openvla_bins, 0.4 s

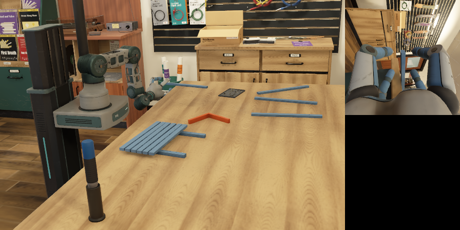R -48 -187 2527, 48 -45 75, 52 -54 -66, 73, tips 0 -46 157, 46 0 158, 0 46 158, -46 0 158. Base. Camera 1400, -5 -94 -32

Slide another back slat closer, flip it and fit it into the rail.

127 125 124 77 120 157 117 128 128 128 128 128 128 128 128 128 128 128 128 128 128 128
